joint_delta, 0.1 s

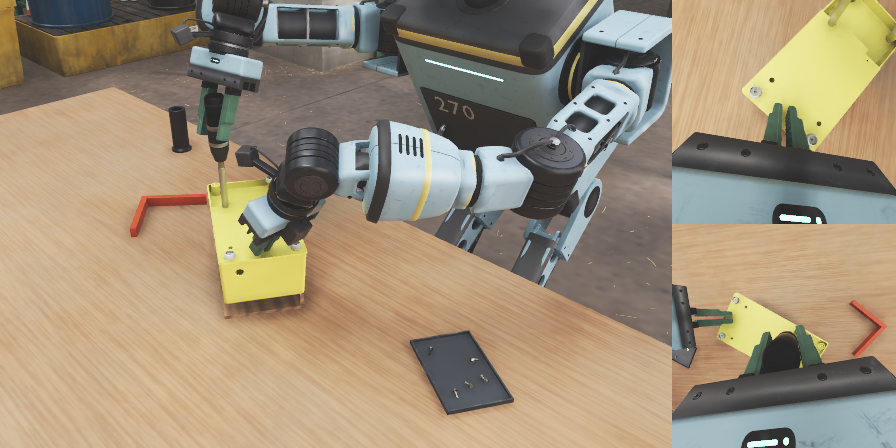R joints 126 33 -71 92 -102 96 -133, 612 -162 256, 37 6 -93, 16 -99 0, 33. L joints 113 12 -73 57 -80 74 -49, 649 -8 127, 0 -56 -83, -100 0 0, 7. Torso joints 337. Base. Camera 1160 668 656, -61 -61 -51, -71 70 0

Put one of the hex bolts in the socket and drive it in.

R495499497498500499499467 L499498499496500502499501 B500500500
